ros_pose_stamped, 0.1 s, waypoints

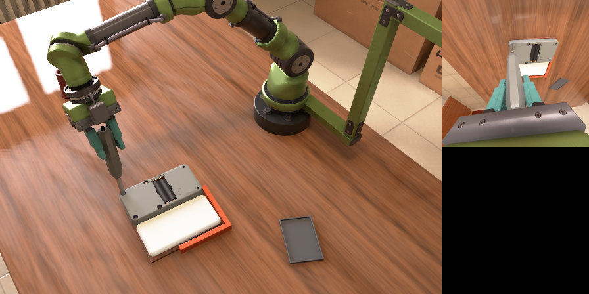R 516 2 209, -3 36 -93, -100 -4 1, 34. Camera 687 625 912, -39 -52 -76, -80 59 0
pose: {position: {x: 0.5157, y: 0.0016, z: 0.2091}, orientation: {x: -0.709, y: 0.680, z: 0.137, w: 0.123}}
gripper: {position: 0.0336}

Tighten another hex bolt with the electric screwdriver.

pose: {position: {x: 0.5172, y: 0.0058, z: 0.2076}, orientation: {x: -0.711, y: 0.680, z: 0.130, w: 0.124}}
gripper: {position: 0.0236}
